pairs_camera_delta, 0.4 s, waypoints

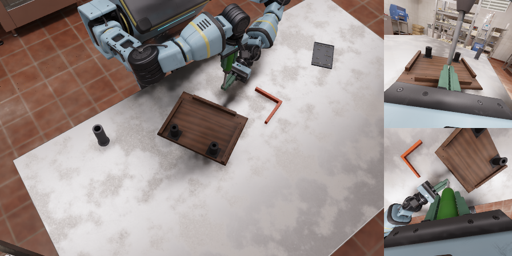R 133 -240 1197, -1 48 88, -82 50 -28, 34. L 134 -170 1347, -57 75 -34, -82 -50 26, 2. Base. Camera 1961, 1 -48 -88

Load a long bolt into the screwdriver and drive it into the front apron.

R: position x=+0 y=+6 z=+10 rotation rx=+0.1 ry=-0.1 rz=-0.1 grip=-34 | L: position x=+0 y=-1 z=-2 rotation rx=-0.5 ry=-0.2 rz=+0.2 grip=-1 | base forward=+0 left=+0 turn_left=+0.0
